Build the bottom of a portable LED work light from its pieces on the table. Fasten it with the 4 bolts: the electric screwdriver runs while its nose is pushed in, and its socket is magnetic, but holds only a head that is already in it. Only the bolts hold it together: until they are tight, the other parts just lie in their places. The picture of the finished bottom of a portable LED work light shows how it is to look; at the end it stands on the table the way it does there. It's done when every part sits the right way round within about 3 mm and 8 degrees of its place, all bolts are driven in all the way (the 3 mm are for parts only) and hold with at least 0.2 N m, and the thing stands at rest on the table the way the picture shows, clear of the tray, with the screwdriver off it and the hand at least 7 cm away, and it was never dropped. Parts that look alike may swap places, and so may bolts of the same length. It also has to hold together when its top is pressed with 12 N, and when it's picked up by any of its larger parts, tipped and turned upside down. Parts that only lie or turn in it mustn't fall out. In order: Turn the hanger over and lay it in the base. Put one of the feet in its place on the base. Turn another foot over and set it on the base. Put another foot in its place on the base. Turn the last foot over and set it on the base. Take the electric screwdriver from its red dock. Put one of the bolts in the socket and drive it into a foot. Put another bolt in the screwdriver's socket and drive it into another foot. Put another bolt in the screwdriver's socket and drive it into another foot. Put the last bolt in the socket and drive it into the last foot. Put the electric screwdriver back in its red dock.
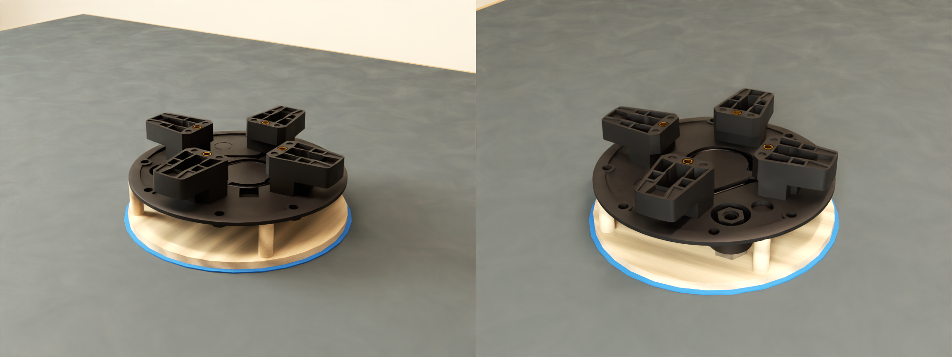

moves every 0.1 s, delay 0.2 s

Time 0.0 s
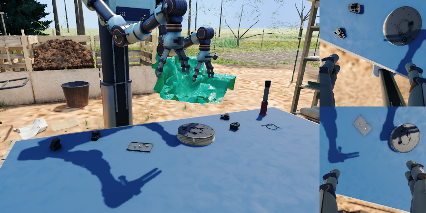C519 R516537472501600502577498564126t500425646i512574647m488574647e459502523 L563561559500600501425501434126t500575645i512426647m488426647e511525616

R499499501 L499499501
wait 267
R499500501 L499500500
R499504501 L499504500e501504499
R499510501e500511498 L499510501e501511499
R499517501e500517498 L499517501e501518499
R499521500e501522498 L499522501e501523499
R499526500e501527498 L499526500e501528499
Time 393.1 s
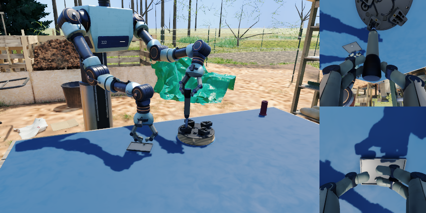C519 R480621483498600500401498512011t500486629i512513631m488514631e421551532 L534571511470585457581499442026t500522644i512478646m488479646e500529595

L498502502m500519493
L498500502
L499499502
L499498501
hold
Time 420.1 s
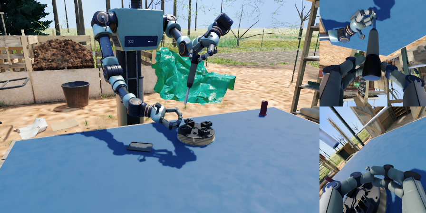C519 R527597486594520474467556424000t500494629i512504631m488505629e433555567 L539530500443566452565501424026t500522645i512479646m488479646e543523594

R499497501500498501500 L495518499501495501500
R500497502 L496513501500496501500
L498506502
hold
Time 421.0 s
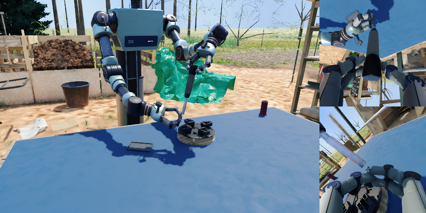C519 R527596487595522478469556423000t500494629i512504631m488505629e433554566 L537541499446566448571503430026t500522645i512479646m488479646e539529597

hold
hold
Lm500519493
hold
hold
hold
hold
hold
hold
hold
Li500517494
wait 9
R500498502500499501500
R501497502501498501500
R502496501501498500500
R501496502
hold
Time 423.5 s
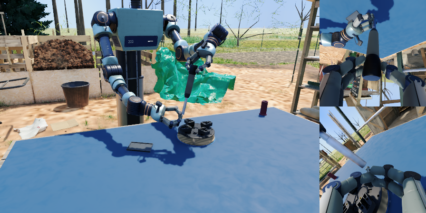C519 R527596487595523479470556423000t500494629i512504631m488505629e433554566 L537541499446566448571503430026t500522645i512479646m488479646e539529597

R500497503
R500496502
R500496502
R500497502499502500500
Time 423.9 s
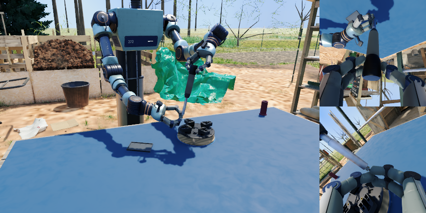C519 R528595487595523480470557423000t500494629i512504631m488505629e433554565 L537541499446566448571503430026t500522645i512479646m488479646e539529597

R500497502498506499500
R500497502498508498500
R500498502498509498500t500503498
R500498502498510498500i500497498
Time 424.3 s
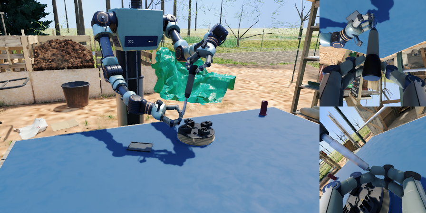C519 R528594487595522476468556424000t500494629i512504631m488505629e433555568 L537540499446566448571503430026t500522645i512479646m488479646e539529596

R500499502498511498500
R499499502498509498500
R499499502498505499500
R499499501499502500500
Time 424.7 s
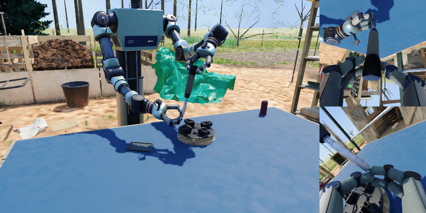C519 R527594487591519462458555428000t500494629i512504631m488505629e433558575 L537541499446566448571503430026t500522645i512479646m488479646e539529597

hold
hold
hold
hold
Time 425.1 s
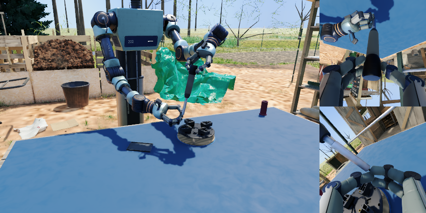C519 R527594487589517458455554429000t500494629i512504630m488505629e434559577 L537541499446566448571503430026t500522645i512479646m488479646e539529597

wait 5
Lm500519492
Ri500497499
Rt500499499i500501499m500503500
Rt500493501i500508500m500508501
Rt500489502i500511500m500510501
R500499501t500491501i500511501m500509501
hold
Rt500498499i500503500
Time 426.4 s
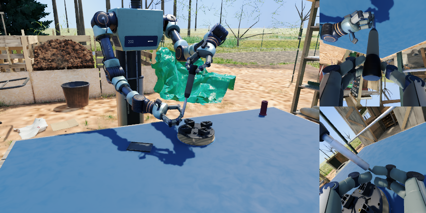C519 R527594487589517458455554429005t500488630i512510630m488511630e434559577 L537540499446566448571503430026t500522645i512479646m488479646e539529596

hold
R498497502
R493496504
R488497507
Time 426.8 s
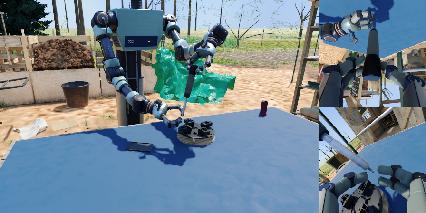C519 R527594487589517458455554429016t500483630i512516631m488516631e434559577 L537541499446566448571503430026t500522645i512479646m488479646e539529596

R486497508
R488496507
R493497504
R498498502
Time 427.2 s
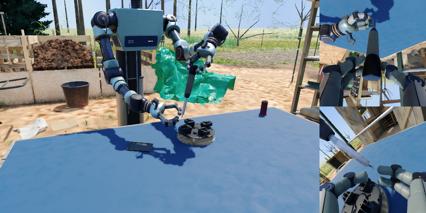C519 R523594489589517458455554429016t500483629i512516631m488516631e430560580 L537541499446566448571503430026t500522645i512479646m488479646e539529597

hold
hold
hold
hold
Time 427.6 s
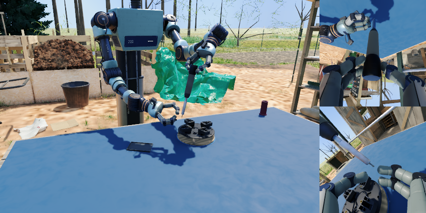C519 R522593489589517458455554429016t500483629i512516631m488516631e429561582 L537541499446566448571503430026t500522645i512479646m488479646e539529596

hold
hold
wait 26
R500499504498498502500 L504501503502498499500
R502500507496495504500 L509506505504496496500
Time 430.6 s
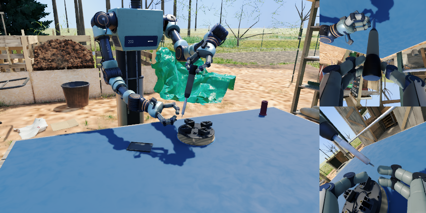C519 R522593489589517458455554429016t500483629i512516631m488516631e429561582 L537541499446566448571503430026t500522645i512479646m488479646e539529596

R509504511493489508500 L516510506507494493500
R517508515489484513500 L520513507509492492500
R521511517488481516500 L522515507509491491500
R521513518488479517500 L522517508510490491500
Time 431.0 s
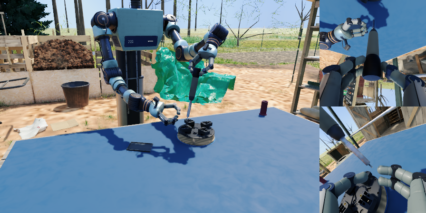C519 R525595493591523467460544420016t500483629i512516631m488516631e430561581 L543545500455574450576503435026t500522645i512479646m488479646e539529597

R517512517488479516500 L520516508509491491500
R512511516489479515500 L517515506508493492500
R507509513492483512500 L510514504505495495500
R503505509495489509500 L503512503
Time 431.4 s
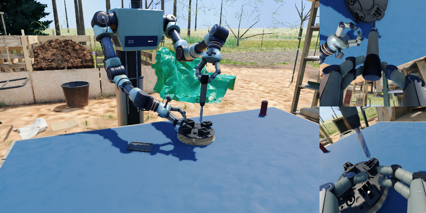C519 R534601500591540489479520404016t500483629i512516631m488516631e436557574 L553553503471585456585501447026t500522645i512479646m488479646e539529597

R501502505497494505500 L500508503
L500501502500500499500
R499499502
hold
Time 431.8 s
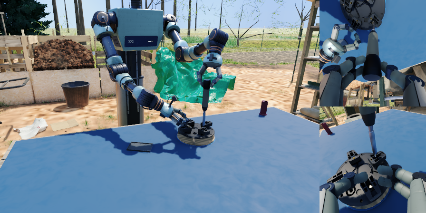C519 R535604504587549499492512401016t500483629i512516631m488516631e440554570 L555558504475587458586500449026t500522645i512479646m488479646e539530597

hold
hold
hold
hold
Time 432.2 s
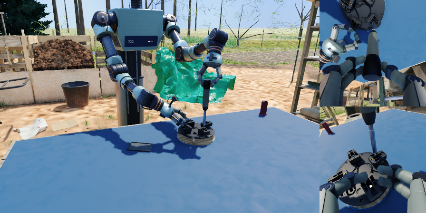C519 R535604504587549499492512401016t500483629i512516631m488516631e440554570 L555558504476587458586500449026t500522645i512479646m488479646e539530597

hold
hold
hold
hold
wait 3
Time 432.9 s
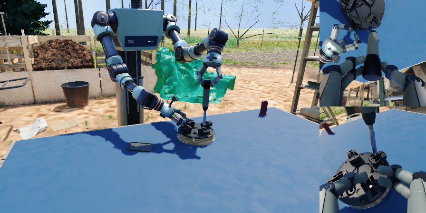C519 R535604504587549499492512401016t500483629i512516631m488516631e440554570 L555558504476587458586500449026t500522645i512479646m488479646e539530597

hold
hold
hold
Lm500518493
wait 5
L499498501
L499499501
L499501501
L499503501
L499504501
L499504502i500517495
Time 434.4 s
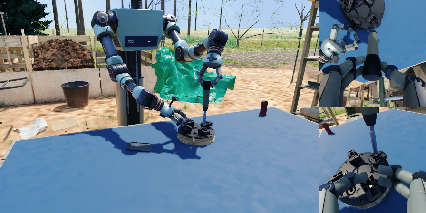C519 R535604504587549499492512401016t500483629i512516631m488516631e440554570 L555559504476587458586500449026t500522645i512479646m488479646e539530597

L499504502
L499504502
L500504501i500517494
L500504501
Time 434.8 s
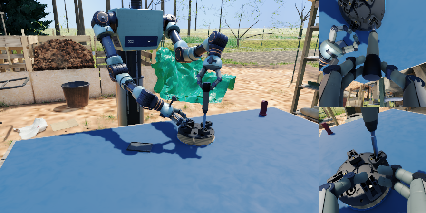C519 R535604504587549499492512401016t500483629i512516631m488516631e440554570 L555562504476587458586500449026t500522645i512479646m488479646e538531597

L500503502
L499503502
L499498502
hold
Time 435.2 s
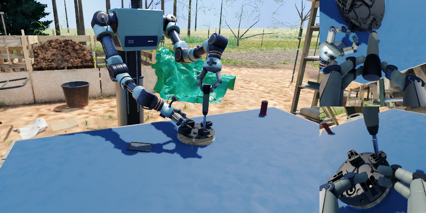C519 R535604504587549499492512401016t500483629i512516631m488516631e440554570 L555564503476587458586500449026t500522645i512479646m488479646e538532598

hold
hold
hold
hold
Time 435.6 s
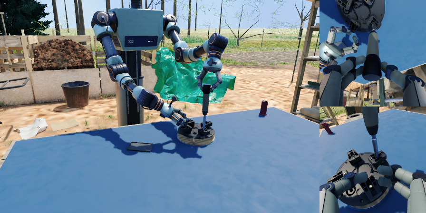C519 R535604504587549499492512401016t500483629i512516631m488516631e440554570 L555564504476587458586500449026t500522645i512479646m488479646e538532598

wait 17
L499497502
L500495503
L500494503
hold
L499498502
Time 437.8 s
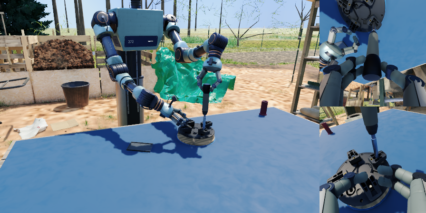C519 R535604504587549499492512401016t500483629i512516631m488516631e440554570 L555563504476587458586500449026t500522645i512479646m488479646e538532598

L499501502
L499503502
L500503502
L500503501
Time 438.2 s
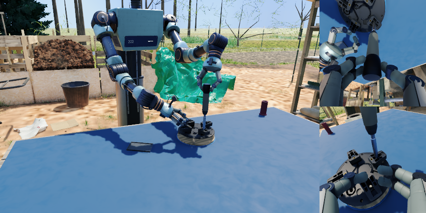C519 R535604504587549499492512401016t500483629i512516631m488516631e440554570 L555563504476587458586500449026t500522645i512479646m488479646e538532598

L500503501
L499498502
hold
hold
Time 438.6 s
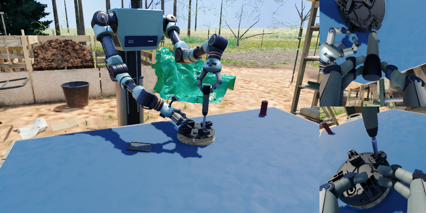C519 R535604504587549499492512401016t500483629i512516631m488516631e440554570 L555565504476587458586499449026t500522645i512479646m488479646e538532598

hold
L499496502
hold
hold
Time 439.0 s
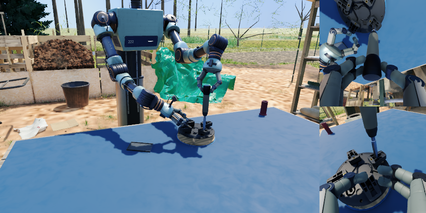C519 R535604504587549499492512401016t500483629i512516631m488516631e440554570 L555565504476587458586500449026t500522645i512479646m488479646e538532598

hold
L500498501
hold
hold
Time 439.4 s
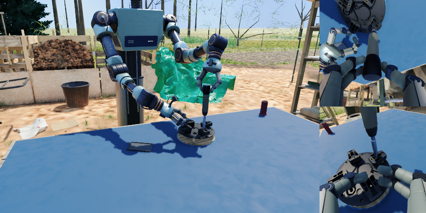C519 R535604504587549499492512401016t500483629i512516631m488516631e440554570 L555564504476587458586500449026t500522645i512479646m488479646e538532598

hold
Lm500517494
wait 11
L499498502
L499500502
L499502502
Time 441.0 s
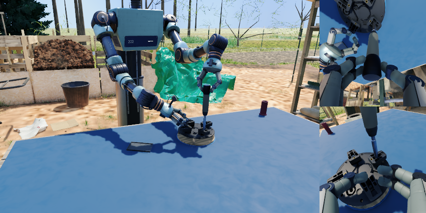C519 R535604504587549499492512401016t500483629i512516631m488516631e440554570 L555564504476587458586500449026t500522645i512479646m488479646e538532598

L499503502
L499503501
L499503501
L499503502
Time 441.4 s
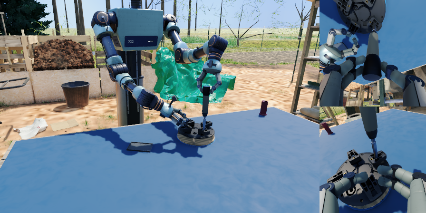C519 R535604504587549499492512401016t500483629i512516631m488516631e440554570 L555566504476587458586500449026t500522645i512479646m488479646e538533599

L499498502
hold
hold
hold
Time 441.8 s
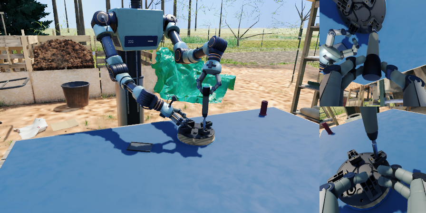C519 R535604504587549499492512401016t500483629i512516631m488516631e440554570 L555567505476587458586500449026t500522645i512479646m488479646e538533599

hold
hold
hold
hold
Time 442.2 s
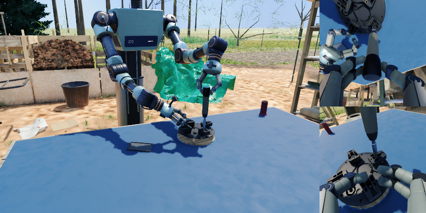C519 R535604504587549499492512401016t500483629i512516631m488516631e440554570 L555567504476587458586500449026t500522645i512479646m488479646e538533599

hold
hold
hold
hold
Li500518493
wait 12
L499499502
L499501502
L499502502
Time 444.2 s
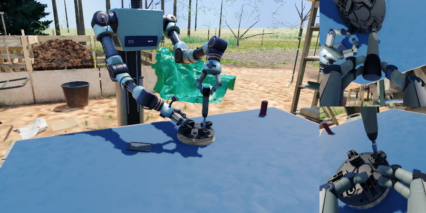C519 R535604504587549499492512401016t500483629i512516631m488516631e440554570 L555567504476587458586500449026t500522645i512479646m488479646e538533599

L499502501
L500502501
L500501502
L500500502
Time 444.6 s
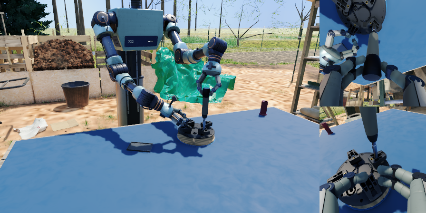C519 R535604504587549499492512401016t500483629i512516631m488516631e440554570 L555568504476587458586500449026t500522645i512479646m488479646e538534599

hold
hold
hold
hold
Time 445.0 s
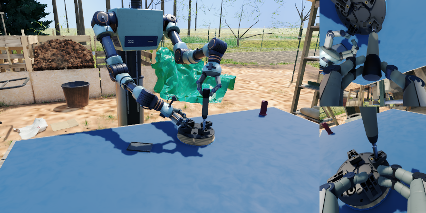C519 R535604504587549499492512401016t500483629i512516631m488516631e440554570 L555569504476587458586500449026t500522645i512479646m488479646e538534599

hold
L499498502
L499497502
hold
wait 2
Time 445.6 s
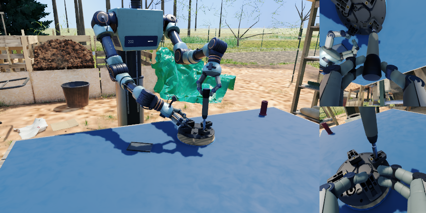C519 R535604504587549499492512401016t500483629i512516631m488516631e440554570 L555569505476588458586500449026t500522645i512479646m488479646e538534599

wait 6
L500498502
L500500502
L500502502
L499503502
L499504501
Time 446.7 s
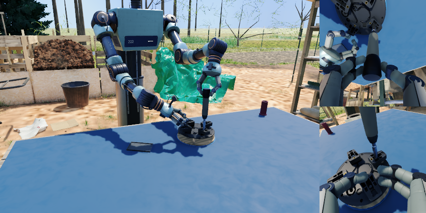C519 R535604504587549499492512401016t500483629i512516631m488516631e440554570 L555569505476587458586500449026t500522645i512479646m488479646e538534600

L499505501
hold
hold
hold
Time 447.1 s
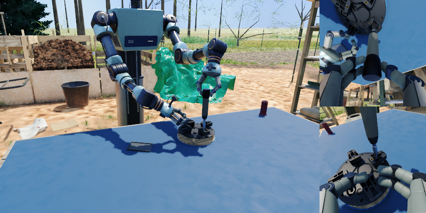C519 R535604504587549499492512401016t500483629i512516631m488516631e440554570 L555570505476587458586499449026t500522645i512479646m488479646e538534600

hold
hold
L500503501
L500504501
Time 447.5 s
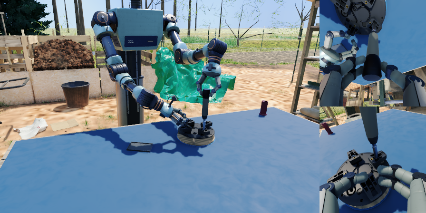C519 R535604504587549499492512401016t500483629i512516631m488516631e440554570 L555570505476587458586499449026t500522645i512479646m488479646e538534600

hold
hold
hold
L499504502
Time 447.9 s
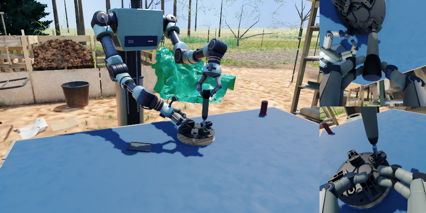C519 R535604504587549499492512401016t500483629i512516631m488516631e440554570 L555570504476587458586499449026t500522645i512479646m488479646e538534600

hold
hold
hold
hold
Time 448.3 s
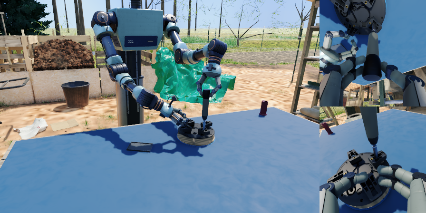C519 R535604504587549499492512401016t500483629i512516631m488516631e440554570 L555570504476587458586499449026t500522645i512479646m488479646e538534600

hold
hold
L499504502
hold
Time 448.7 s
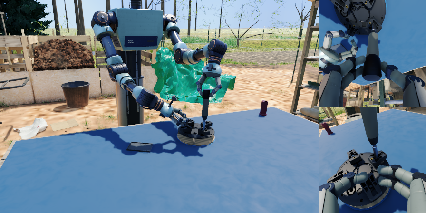C519 R535604504587549499492512401016t500483629i512516631m488516631e440554570 L555570504476587458586499449026t500522645i512479646m488479646e538534600

hold
hold
hold
hold
